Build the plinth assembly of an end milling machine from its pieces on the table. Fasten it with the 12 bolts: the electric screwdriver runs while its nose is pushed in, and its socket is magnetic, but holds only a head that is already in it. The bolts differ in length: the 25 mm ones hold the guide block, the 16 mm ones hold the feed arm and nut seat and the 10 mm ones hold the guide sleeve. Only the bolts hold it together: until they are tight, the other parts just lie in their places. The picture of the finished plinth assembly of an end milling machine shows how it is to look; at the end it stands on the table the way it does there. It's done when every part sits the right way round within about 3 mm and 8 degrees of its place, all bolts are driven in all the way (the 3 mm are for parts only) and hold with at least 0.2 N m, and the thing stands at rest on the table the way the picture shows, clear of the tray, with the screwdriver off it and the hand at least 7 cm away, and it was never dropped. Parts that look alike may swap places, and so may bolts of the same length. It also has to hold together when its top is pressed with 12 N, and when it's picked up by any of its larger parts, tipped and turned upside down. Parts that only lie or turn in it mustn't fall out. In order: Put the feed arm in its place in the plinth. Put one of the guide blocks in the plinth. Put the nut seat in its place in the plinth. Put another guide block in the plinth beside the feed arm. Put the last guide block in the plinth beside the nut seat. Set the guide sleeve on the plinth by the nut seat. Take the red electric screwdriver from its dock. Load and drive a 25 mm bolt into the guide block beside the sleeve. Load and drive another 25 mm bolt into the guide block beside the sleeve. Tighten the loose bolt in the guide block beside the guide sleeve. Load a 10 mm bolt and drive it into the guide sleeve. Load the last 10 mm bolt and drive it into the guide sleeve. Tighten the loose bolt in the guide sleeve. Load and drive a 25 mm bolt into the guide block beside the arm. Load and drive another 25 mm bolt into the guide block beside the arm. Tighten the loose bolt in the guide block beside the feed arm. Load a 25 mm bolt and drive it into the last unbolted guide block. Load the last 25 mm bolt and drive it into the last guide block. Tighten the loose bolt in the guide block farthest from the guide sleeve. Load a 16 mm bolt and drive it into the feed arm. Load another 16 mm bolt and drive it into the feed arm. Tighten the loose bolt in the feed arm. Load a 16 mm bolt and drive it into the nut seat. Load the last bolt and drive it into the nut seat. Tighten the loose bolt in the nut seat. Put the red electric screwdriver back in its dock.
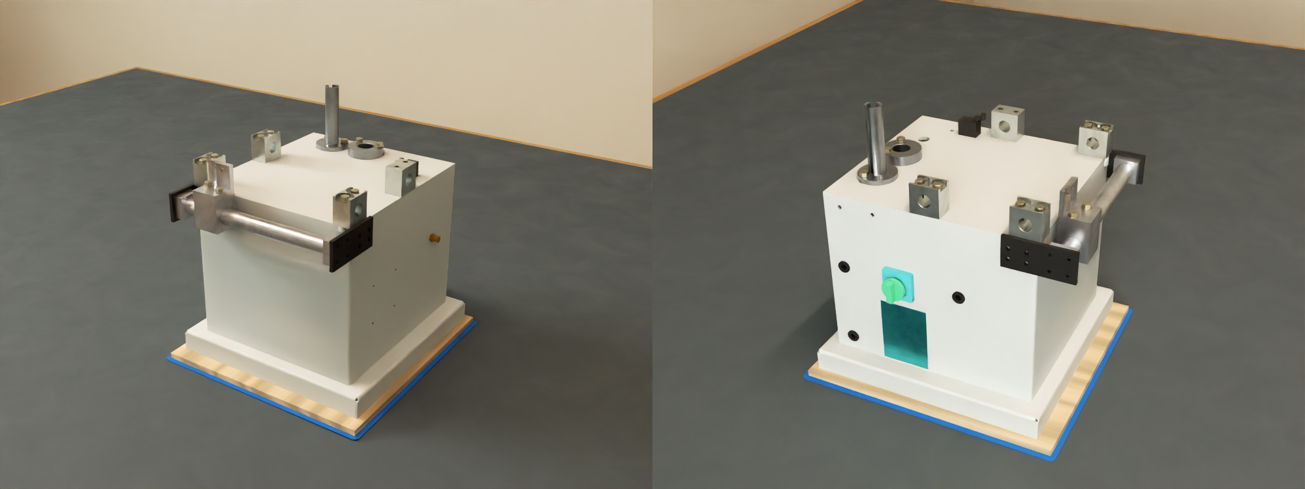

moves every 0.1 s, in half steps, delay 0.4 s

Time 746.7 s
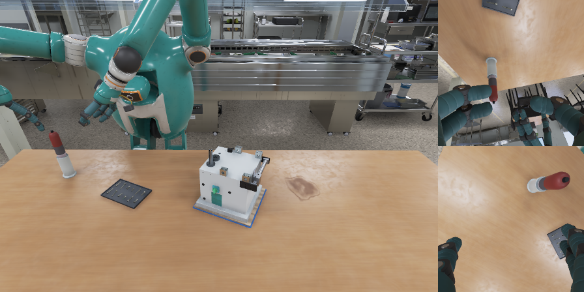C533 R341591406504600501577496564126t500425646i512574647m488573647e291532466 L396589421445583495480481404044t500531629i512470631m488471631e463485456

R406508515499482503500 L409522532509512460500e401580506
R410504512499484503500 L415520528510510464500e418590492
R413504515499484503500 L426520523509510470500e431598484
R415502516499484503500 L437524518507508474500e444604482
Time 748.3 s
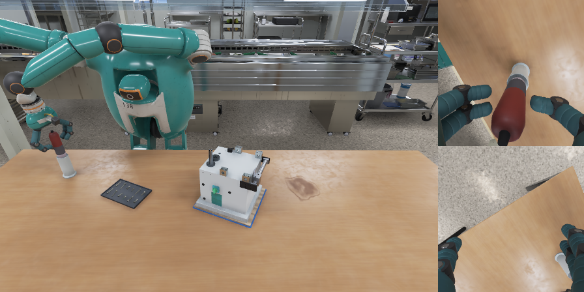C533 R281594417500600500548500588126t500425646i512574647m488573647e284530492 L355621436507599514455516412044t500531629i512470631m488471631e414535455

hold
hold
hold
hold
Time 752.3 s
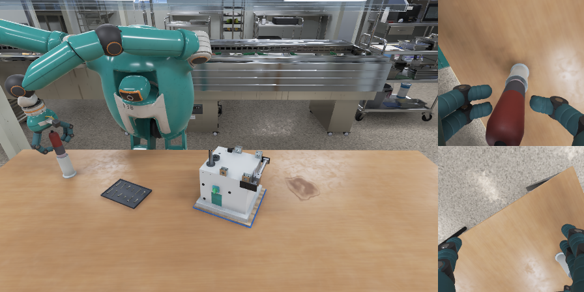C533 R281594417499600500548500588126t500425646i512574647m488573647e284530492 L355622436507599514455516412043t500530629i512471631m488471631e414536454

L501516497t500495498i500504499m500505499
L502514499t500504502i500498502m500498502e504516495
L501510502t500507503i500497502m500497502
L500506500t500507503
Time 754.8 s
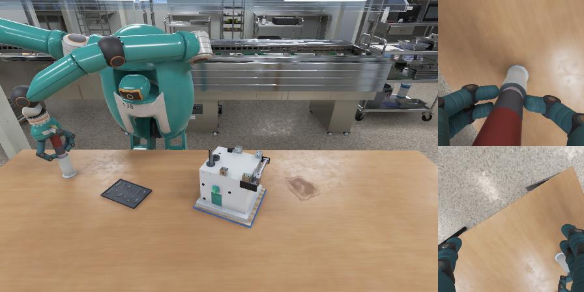C533 R281594418499600500548500588126t500425646i512574647m488573647e284530492 L354630436506599513455515412030t500523630i512479631m488474630e415543452

hold
Lt500488495i500512495m500508498
L501512502t500489495i500511495m500507498
Lt500490496i500510496m500506499
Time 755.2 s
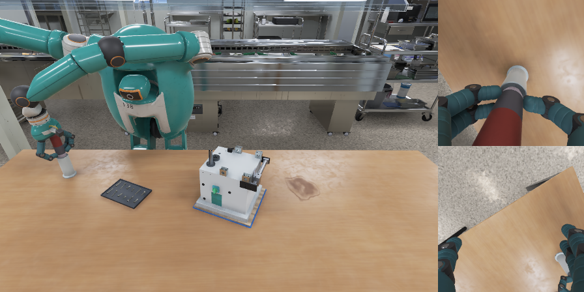C533 R281594418499600500548500588126t500425646i512574647m488573647e284530492 L354630436506599513455515412023t500521628i512482630m488479629e415544452

Lt500492496i500509496m500505498
L501512502
Lt500488494i500512494m500508497
hold
Li500513494
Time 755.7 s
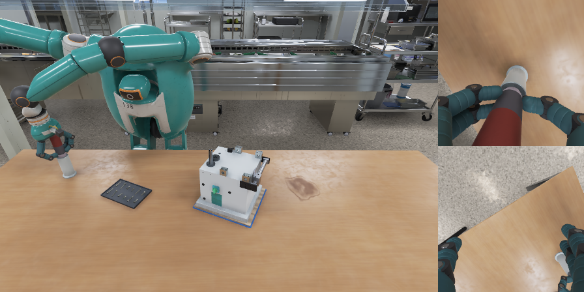C533 R281593418499600500548501588126t500425646i512574647m488573647e284530492 L354630435506599513455514412022t500520628i512482630m488479629e415544452

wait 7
Le520538469
hold
Lm500508497
Lt500488493i500512494m500509496
hold
hold
hold
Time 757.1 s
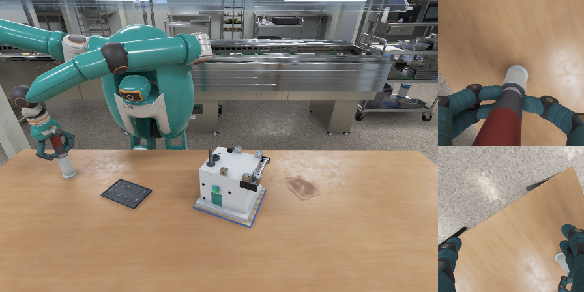C533 R282593417499600500548501588126t500425646i512574647m488573647e284530492 L354630435506599513455514412022t500520628i512483630m488479629e418547448

hold
hold
hold
hold
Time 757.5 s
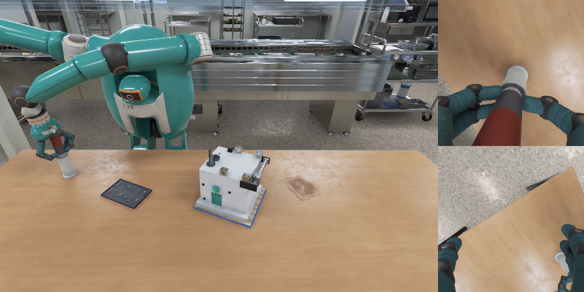C533 R281593418499600500548501588126t500425646i512574647m488573647e284530492 L354630435506599513455514412022t500520628i512483630m488479629e418547448

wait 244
Rt500501500i500499500m500498500
R511504498500492500500t500510500i500490500m500490500 L501504502
R528510495500478500500t500512500i500488500m500488500 L501490502
R555520497500458500500t500511500i500489500m500489500 L501466502
R581528499500438500500t500508499i500490499m500489499 L502438499
R595532499500428500500t500506500i500490500m500489500 L503424498
R602534497502424499500t500506500i500489500m500488500 L502420499
R602536494502422499500t500506500i500489500m500488498 L502422499
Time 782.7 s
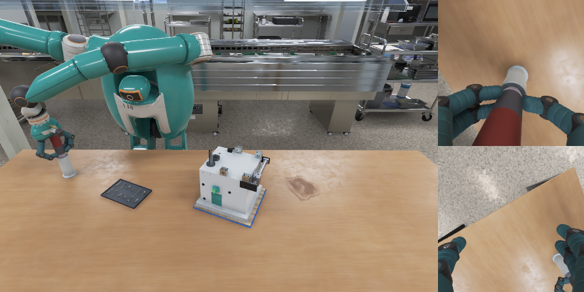C533 R285595417499600500538500593111t500435646i512563647m488563647e284530491 L354629436507599513455515412022t500520629i512483630m488480629e418545447

R601534493500422500500t500507499i500489497m500488494 L506424498
R601532493500422500500t500508500i500489493m500487489 L524436493500494500500
R602532494502422499500t500508500i500488487m500487486e514514442 L548452485500488500500
R603534496502422499500t500509497i500488487m500489490 L571466474500484500500
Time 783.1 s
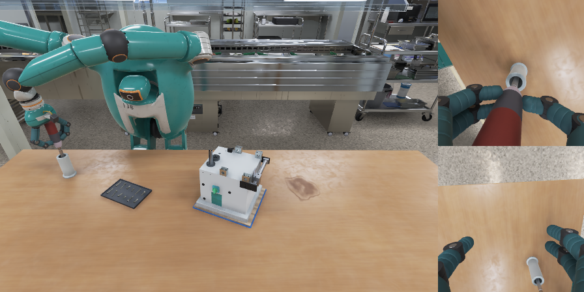C533 R303601417499600500492500600093t500442646i512553647m488552647e284531488 L355615435506599513455514412022t500520629i512483630m488480629e420537447

R600532495499422498500t500509493i500489490m500490494 L586472467500482500500
R601542500502422499500t500509489i500490495m500491498e527526429 L596488467502480499500
R600528495499422498500t500512486i500491498m500487499 L595478465500478500500
R600530495500422500500t500511490i500488500m500488500 L593476467500478500500
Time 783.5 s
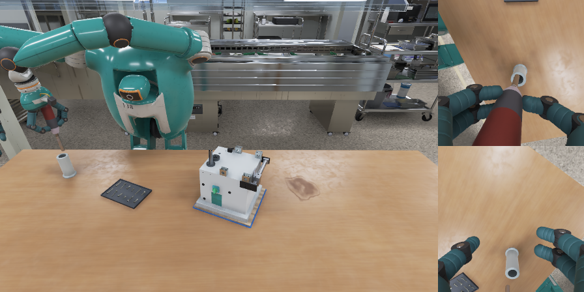C533 R328608415499600500432500573065t500452646i512536638m488532634e287535473 L362600433506599512460514409022t500520629i512483630m488480629e431521444

R602528494499424498500t500509494i500489500m500495500 L593472467499480498500
R603536496500422500500t500506499i500495500m500496500e558530421 L594480468501480497500
R603536496500422500500t500505500i500496500 L593480467500478500500e583468498
R603534496500422500500t500507500 L595476465500478500500
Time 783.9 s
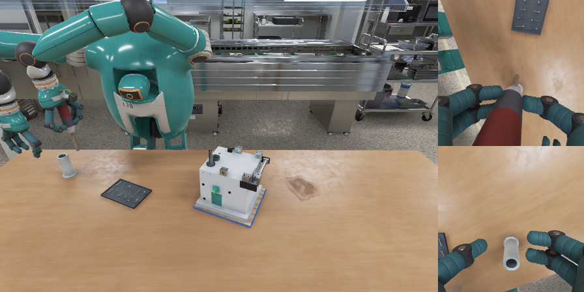C533 R350616414500600500403500523039t500466633i512524630m488520631e294541458 L382596426503599513475514404022t500520629i512483630m488480629e451512436

R600534495499422498500t500507500 L595472465500480500500
R598542499502422499500t500506500m500499500 L595482465502480499500
R599538496499422498500t500505500 L594480464502478499500
R599536494499422498500t500505500 L594478464502478499500
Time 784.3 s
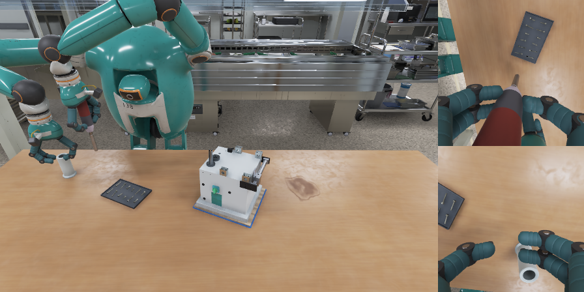C533 R372623413499600500406499465024t500474629i512516631m488515631e308547441 L402591418501599513490513401022t500520629i512483630m488480629e469505435

R599536494500422500500t500501499i500498499m500498499e590526454 L593480467500480500500
R599534494499422498500t500503498i500496498m500497498 L594480468500480500500e568490522
R600532495499422498500t500504497i500495498m500495498 L597480469502478499500
R592528494499430498500t500504498m500497499 L593472467499478498500
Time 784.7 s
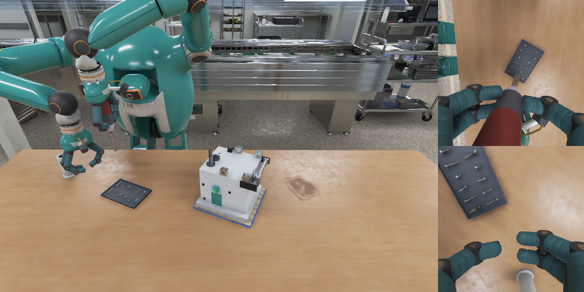C533 R394631412500600500441500419016t500482630i512514631m488514631e326556430 L422586411499599514506514401022t500520629i512483630m488480629e487503437

R580532497499442498500t500500501i500503501m500502501 L592472465499480498500
R552534502500462500500m500504502e556516501 L594478464502480499500
R523526502500482500500 L596480467502478499500
R507512500499494498500t500499501 L594476468500478500500
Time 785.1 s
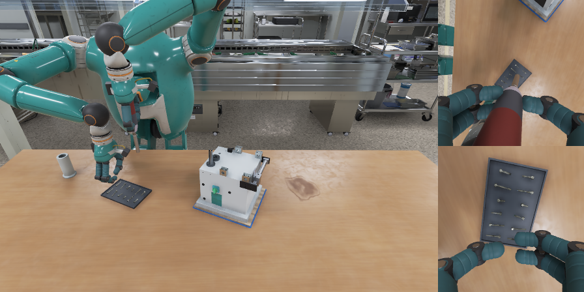C533 R413638411500600500488500401010t500485628i512511629m488512629e342560423 L441583405497599514520514403022t500520629i512483630m488480629e498502440

Rt500500501 L594484468502480499500
L592478465502480499500
L589478467502480499500
L571484474502482499500
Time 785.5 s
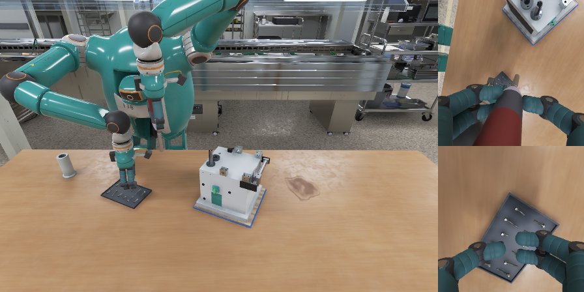C533 R425644410500600500519500402012t500485629i512514630m488514630e355564422 L463577396495599513537514408022t500520629i512483630m488480629e513503446

L550488481500488500500
L527492489500494500500
hold
hold
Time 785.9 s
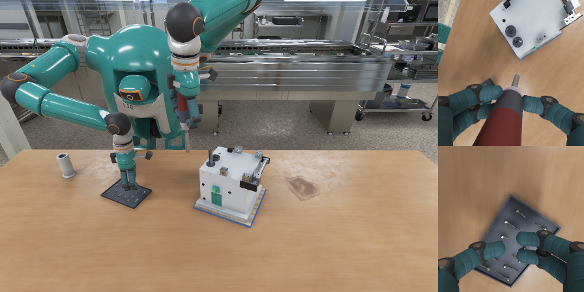C533 R425645410500600500519500402012t500485630i512514630m488514631e354564422 L483573389493599514550515415022t500520629i512483630m488480629e520506448

hold
hold
hold
hold
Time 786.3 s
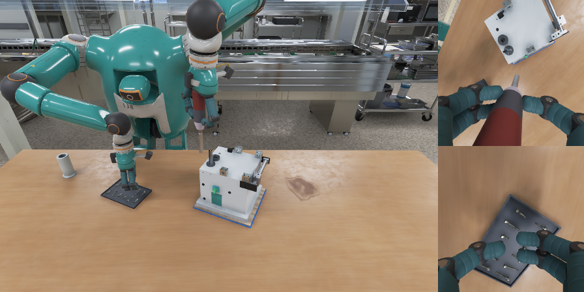C533 R425645410500600500519500402012t500485630i512514630m488514631e354564422 L488572387492599514554516417021t500520629i512483630m488480629e520506448

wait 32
Lm500509497
R500502500i500499501m500499500
R502506499
R503512498t500502500i500498500m500498500
R506522501500498500500t500502499i500499499m500499499
R507530503t500504498i500497498m500497499 Lm500509496
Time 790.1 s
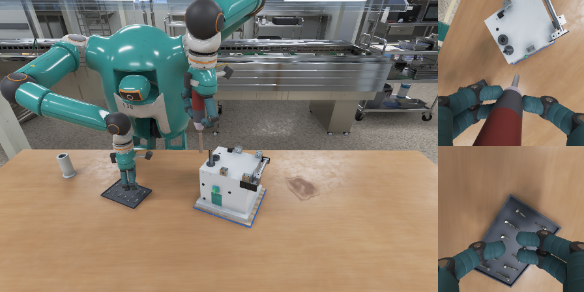C533 R425645410500600500519500402012t500485630i512514630m488514631e354564422 L488572387492599513554516417021t500520629i512483630m488480630e520506448

R505530504t500501500i500499500m500499500
R502526503t500500501m500500501
R501518502
R503512501
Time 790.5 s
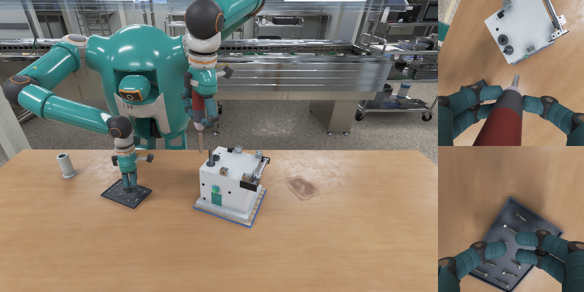C533 R426649410500600500520500402008t500487629i512512630m488512630e356567423 L488572387492599513554516417021t500520629i512483630m488480630e520506448

hold
hold
hold
hold
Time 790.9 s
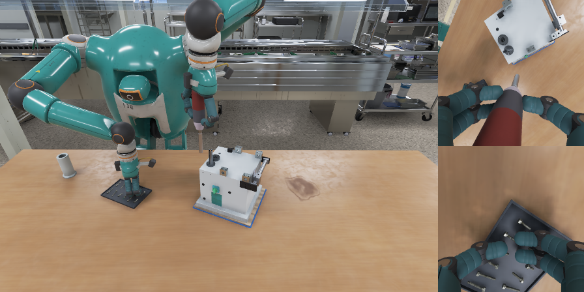C533 R426653411500600500520500402008t500487630i512512630m488512631e357569423 L488572387492599514554516417021t500520629i512483630m488480630e520506448

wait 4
R500502500
R500504500
hold
R500502500
R500504500
hold
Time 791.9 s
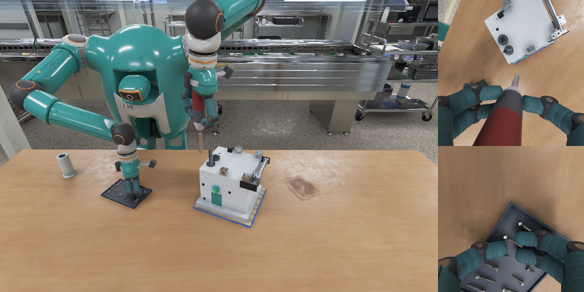C533 R427654411500600500520500402008t500487630i512512631m488512631e357570423 L488572387492599513554516417021t500520629i512483630m488480630e520506448

R498502501t500499500m500501500
hold
hold
hold
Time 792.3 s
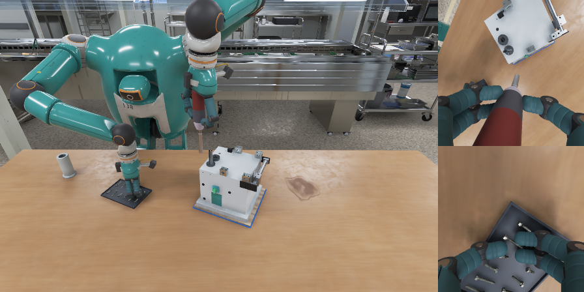C533 R427654411500600500520500402008t500487630i512512631m488512631e357570423 L488572387492599513554516417021t500520629i512483630m488480630e520506448

R500502500i500501500
hold
hold
hold
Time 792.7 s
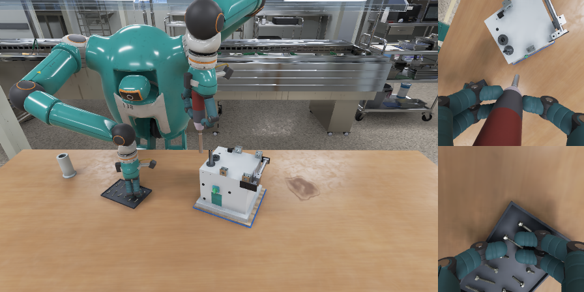C533 R427654411500600500520500402008t500487629i512512630m488512630e357570423 L488572387492599514554516417021t500520629i512483630m488480630e520506448

Rt500501501i500499501m500500501
Rt500505500i500496500m500496500
Ri500495500
Rt500504500i500495500m500495500
Rt500503500i500495500m500495500
